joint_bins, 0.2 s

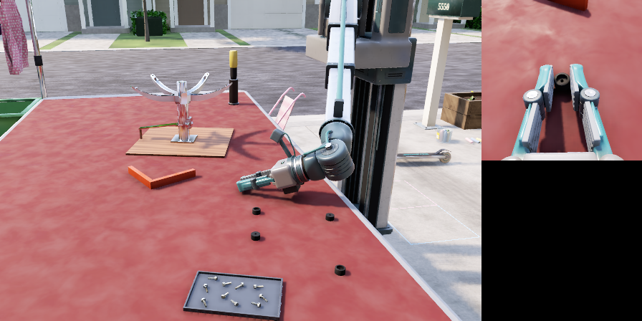R joints -67 71 244 248 -66 -89 -69, 586 715 22, 79 -47 -38, -51 -86 0, 18. Torso joints 694. Base. Camera 786 1658 456, -18 -91 -36, -98 20 0

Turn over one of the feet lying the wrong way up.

128 127 128 128 128 128 128 35 128 128 128 128
